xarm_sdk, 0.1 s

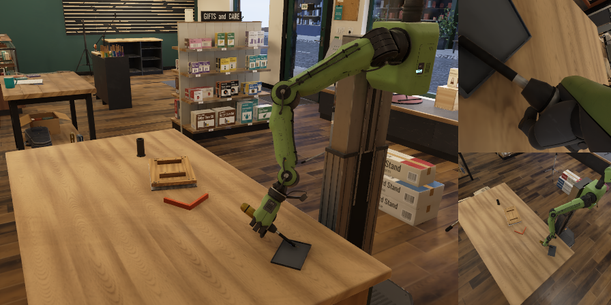R 9 -583 19, -48 -12 -87, 55 -82 -19, 0, tips 35 65 102, 20 39 66, 5 38 66, -10 36 60. Base. Camera 1005 -1273 750, -81 47 -34, 49 87 1
arm.set_servo_cartesian([8.8, -583.4, 19.1, -167.9, 27.4, 39.4])
arm.set_gripper_position(0)
arm.move_thumb(35.0, 64.6, 102.2)
arm.move_index(20.2, 39.0, 66.1)
arm.move_middle(5.4, 38.1, 65.8)
arm.move_ring(-9.7, 35.8, 59.6)
base.move(0.0, 0.0, 0.0)

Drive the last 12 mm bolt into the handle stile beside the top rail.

arm.set_servo_cartesian([9.4, -577.8, 18.9, -167.9, 27.4, 37.9])
arm.move_thumb(34.7, 65.4, 101.7)
arm.move_index(20.3, 47.0, 57.2)
arm.move_middle(5.3, 46.2, 60.0)
arm.move_ring(-10.4, 43.7, 53.5)
base.move(0.2, 0.0, 0.0)
